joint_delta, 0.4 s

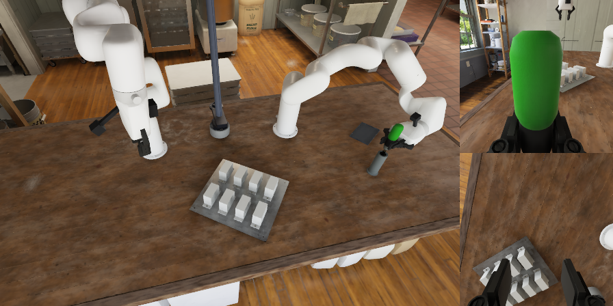R joints 22 -23 -11 115 -10 87 83, 421 -298 1133, 2 -9 -100, -94 -34 1, 55. L joints -64 49 0 85 51 123 -146, 408 599 938, 25 -97 1, -97 -25 0, 28. Camera 989 -172 1624, -68 16 -71, 22 98 0

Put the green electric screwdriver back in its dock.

R500500500500500500500499 L502528501489492486486472
